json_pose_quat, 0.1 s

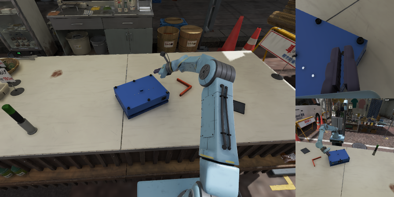R 790 81 158, 38 78 -49, 90 -43 0, 6. Base. Camera 20 180 700, 69 -4 -72, -6 -100 0
{"arm": {"position": [0.790, 0.081, 0.158], "rotation": [0.267, -0.732, -0.460, -0.427], "gripper": 0.006}, "base": [0.000, 0.000, 0.000]}

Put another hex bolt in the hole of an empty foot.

{"arm": {"position": [0.803, 0.110, 0.137], "rotation": [0.269, -0.727, -0.432, -0.461], "gripper": 0.000}}
